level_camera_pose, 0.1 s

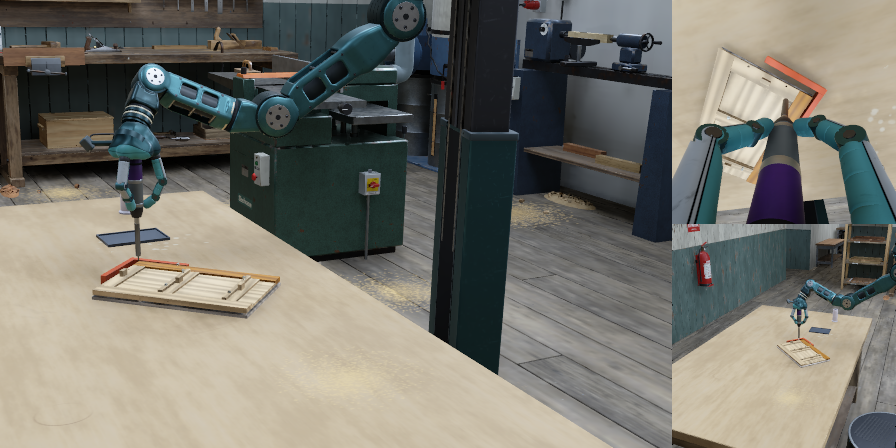R -388 434 1759, 1 100 -4, 29 3 96, 23, tips 0 -20 151, 17 10 151, -17 10 150. Base. Camera 593, 1 26 97, 100 -3 0
R403608690501600496529503596023t500500500i500500500m500500500 B500500500

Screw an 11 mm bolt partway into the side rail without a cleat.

R401610689500600496529504595008t502524486i477477481m513483490
